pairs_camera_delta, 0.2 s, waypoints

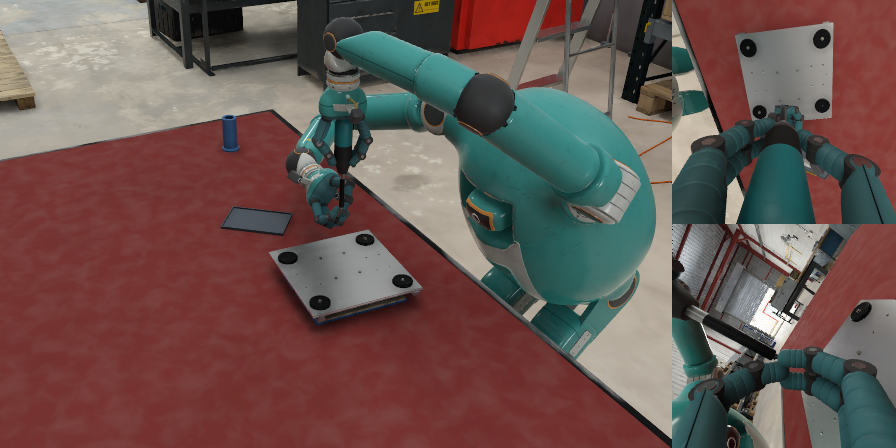R 16 -22 1516, 40 48 -78, -53 82 23, 0, tips 0 -4 129, 12 3 130, -12 3 130. L 12 -127 1450, -1 85 53, -96 14 -23, 22, tips 0 20 145, 12 -18 146, -12 -21 146. Base. Camera 913, 2 -86 -52

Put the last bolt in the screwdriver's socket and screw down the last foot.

R: position x=+1 y=+0 z=+0 grip=+1 thumb thumb_x=+0 thumb_y=+4 thumb_z=-2 index index_x=+0 index_y=-4 index_z=-2 middle middle_x=+0 middle_y=-3 middle_z=-2 | L: position x=+2 y=+0 z=+1 rotation rx=+0.6 ry=-22.7 rz=-13.7 grip=-15 thumb thumb_x=+0 thumb_y=-32 thumb_z=-17 index index_x=+0 index_y=+22 index_z=-10 middle middle_x=+0 middle_y=+29 middle_z=-13 | base forward=+0 left=+0 turn_left=+0.0
